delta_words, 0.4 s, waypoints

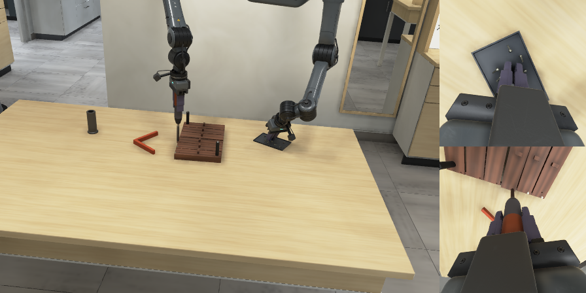R -133 705 1615, 0 100 0, 41 0 -91, 34. L 284 873 1706, -20 86 48, 93 0 38, 8. Base. Camera 893, 3 48 88, 100 -6 0

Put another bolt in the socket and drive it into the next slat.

R right 1 down 1 near 1 tipright 1 close 34 L right 1 tipaway 0 close 8 B500500500
